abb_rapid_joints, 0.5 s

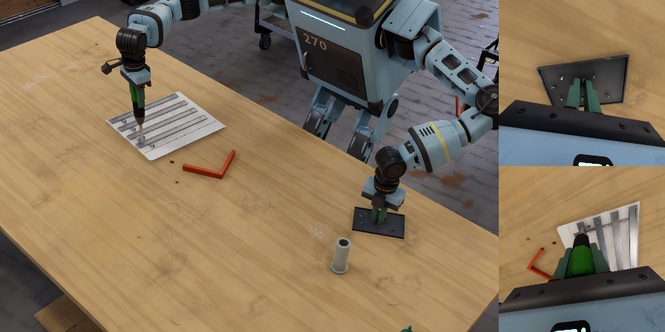R joints 107 36 -81 60 83 -92 34, 633 -328 944, -1 0 -100, -18 -98 0, 33. L joints 83 78 -90 111 -108 65 -133, 375 429 775, 0 0 -100, -17 99 0, 9. Torso joints 436. Base. Camera 1605 1013 2036, -58 -51 -64, -68 73 3
T_ROB_R: MoveAbsJ [107.0,35.8,-80.8,59.8,83.1,-92.3,33.7], vmax, fine, tool0;
T_ROB_R: g_MoveTo 32.7;
T_ROB_L: MoveAbsJ [83.4,78.1,-90.5,111.2,-107.8,64.7,-133.4], vmax, fine, tool0;
T_ROB_L: g_MoveTo 9.2;
Set_torso [436.0];
Set_base [0.0,0.0,0.0];

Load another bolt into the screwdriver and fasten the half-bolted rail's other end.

T_ROB_R: MoveAbsJ [106.7,35.7,-80.8,59.7,83.0,-92.0,33.7], vmax, fine, tool0;
T_ROB_R: g_MoveTo 0.1;
T_ROB_L: MoveAbsJ [83.8,78.8,-90.0,112.0,-107.2,65.6,-133.6], vmax, fine, tool0;
T_ROB_L: g_MoveTo 0.1;
Set_base [0.1,0.1,0.0];
